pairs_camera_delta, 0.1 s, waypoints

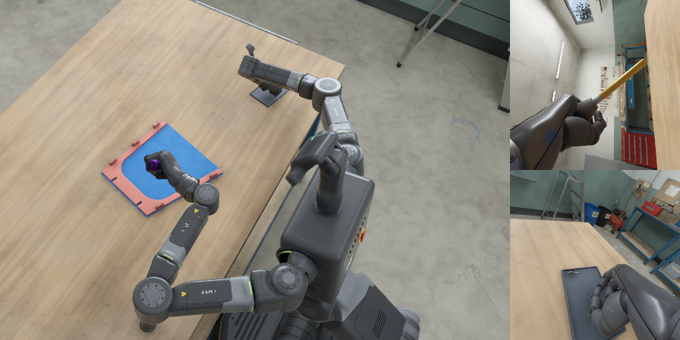R 58 -310 2247, -12 38 92, 98 -8 16, 0, tips 18 42 104, 19 53 106, 6 45 63, -10 43 56, -22 42 51. L -319 -8 1619, -97 8 25, 5 99 -10, 0, tips 36 -63 103, 20 -35 71, 5 -34 71, -9 -30 67, -21 -29 65. Base. Camera 1631, 12 -58 -80

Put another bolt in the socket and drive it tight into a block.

R: position x=+1 y=-6 z=-12 rotation rx=-0.1 ry=-0.6 rz=-0.4 thumb thumb_x=+3 thumb_y=+14 thumb_z=-10 index index_x=+3 index_y=-12 index_z=-8 middle middle_x=+0 middle_y=+0 middle_z=+0 ring ring_x=+0 ring_y=+0 ring_z=+1 little little_x=+1 little_y=-1 little_z=+1 | L: position x=+0 y=+0 z=+0 rotation rx=-0.3 ry=+0.1 rz=-0.1 thumb thumb_x=-1 thumb_y=-2 thumb_z=+0 index index_x=+1 index_y=-9 index_z=-14 middle middle_x=-1 middle_y=-9 middle_z=-14 ring ring_x=-1 ring_y=-11 ring_z=-14 little little_x=+1 little_y=-11 little_z=-18 | base forward=+0 left=+0 turn_left=+0.0
